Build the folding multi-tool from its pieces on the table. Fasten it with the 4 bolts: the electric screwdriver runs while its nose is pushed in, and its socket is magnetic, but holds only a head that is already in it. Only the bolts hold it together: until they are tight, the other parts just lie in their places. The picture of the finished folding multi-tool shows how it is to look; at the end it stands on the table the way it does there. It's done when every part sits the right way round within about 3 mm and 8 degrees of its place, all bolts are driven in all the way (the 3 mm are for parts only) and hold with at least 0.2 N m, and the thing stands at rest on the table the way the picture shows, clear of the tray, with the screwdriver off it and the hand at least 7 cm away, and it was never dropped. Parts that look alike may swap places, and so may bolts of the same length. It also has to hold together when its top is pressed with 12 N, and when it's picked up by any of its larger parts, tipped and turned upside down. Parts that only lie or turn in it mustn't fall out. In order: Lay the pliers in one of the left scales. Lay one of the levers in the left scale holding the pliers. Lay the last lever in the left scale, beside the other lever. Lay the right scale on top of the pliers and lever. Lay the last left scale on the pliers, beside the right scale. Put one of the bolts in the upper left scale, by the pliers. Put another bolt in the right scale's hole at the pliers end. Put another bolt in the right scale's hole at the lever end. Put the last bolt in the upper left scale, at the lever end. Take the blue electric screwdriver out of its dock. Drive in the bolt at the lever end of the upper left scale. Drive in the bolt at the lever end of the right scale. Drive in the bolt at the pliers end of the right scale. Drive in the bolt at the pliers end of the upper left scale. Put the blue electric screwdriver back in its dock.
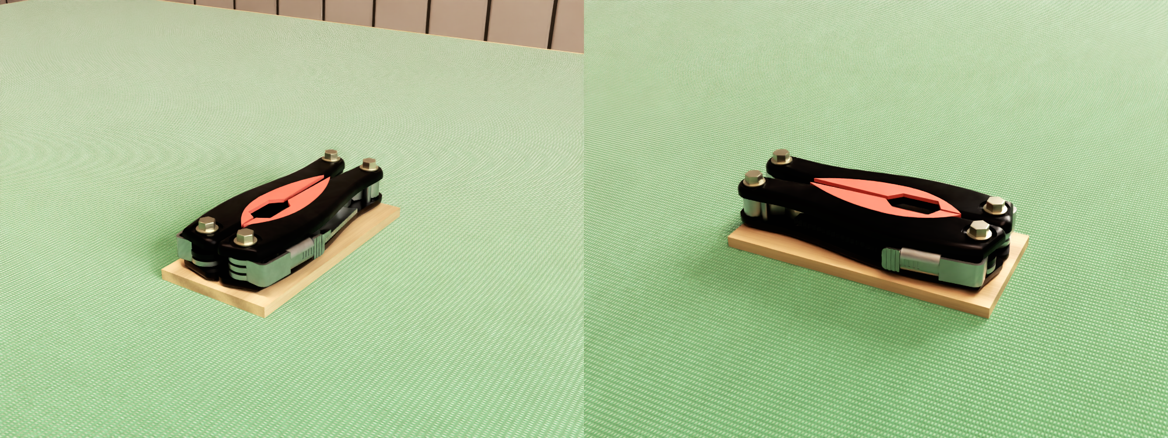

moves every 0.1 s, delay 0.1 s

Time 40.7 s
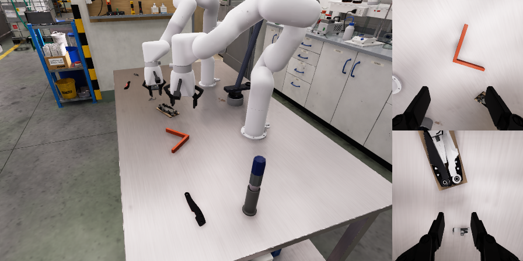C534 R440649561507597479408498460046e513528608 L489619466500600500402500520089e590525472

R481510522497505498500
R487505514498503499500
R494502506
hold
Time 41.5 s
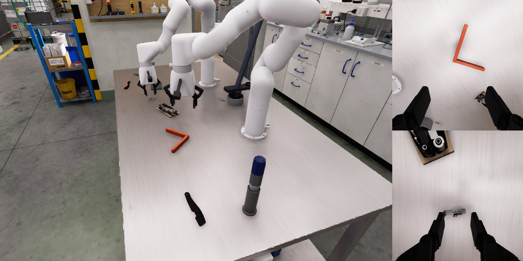C534 R431653572509596474405500467046e507531605 L489619466500600500402500520089e590525472

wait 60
R501500499
R502499498498499499500
R503499495496499498500
R504500492494498498500
R506502488491497497500
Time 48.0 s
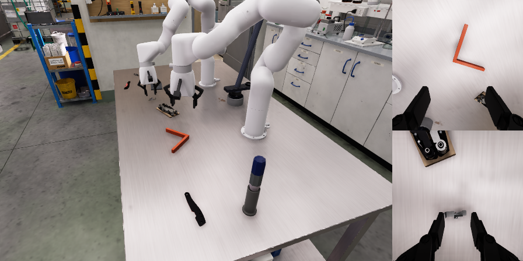C534 R432652571510595471406500467046e507531606 L489619466500600500402500520089e590525472

R506503489489497495500
R507503488489496495500
R507503488489497496500
R506502490491498497500
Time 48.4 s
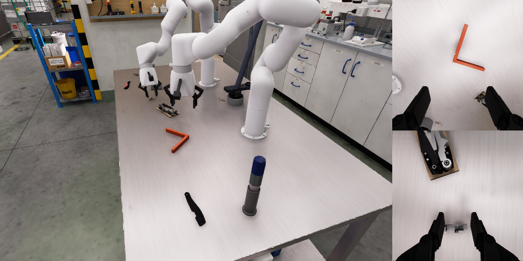C534 R434654565518589458408500462046e504532605 L489619466500600500402500520089e590525472

R504500494494498498500
R502500496496499498500
R500500499498500499500
hold
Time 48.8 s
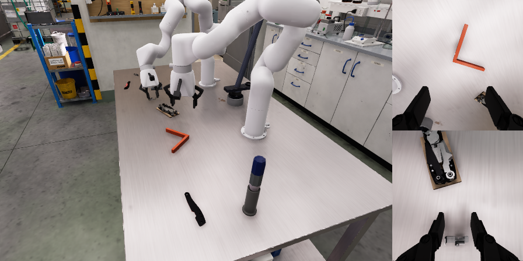C534 R436654562522584450409500460046e501533604 L489619466500600500402500520089e590525472

R500500500
hold
hold
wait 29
R500500500500499501503
